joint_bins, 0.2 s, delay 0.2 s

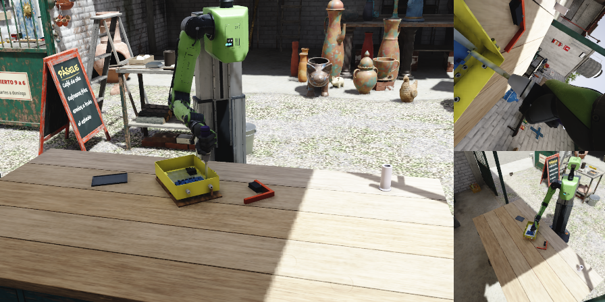R joints 3 17 90 -12 -73, 614 -326 964, 75 -65 -11, 64 76 -10, 0, tips 36 63 103, 20 35 71, 6 34 70, -9 30 66. Torso joints 801. Base. Camera 2177 -756 1590, -88 30 -37, 34 94 -3

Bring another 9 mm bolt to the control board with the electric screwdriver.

128 128 128 128 128 0 128 128 128 128 128 128 128 129 128 128 128 128 128 128 128 128
